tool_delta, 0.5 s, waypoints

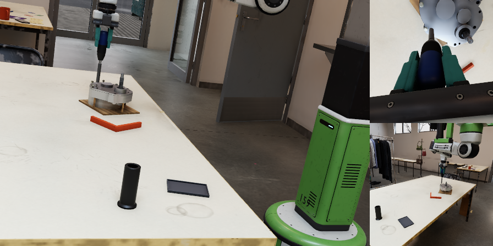R -270 298 1983, 0 100 -1, 97 0 25, 34. Base. Camera 553, 5 27 96, 99 -17 0

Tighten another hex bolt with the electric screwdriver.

R501490503500500500466
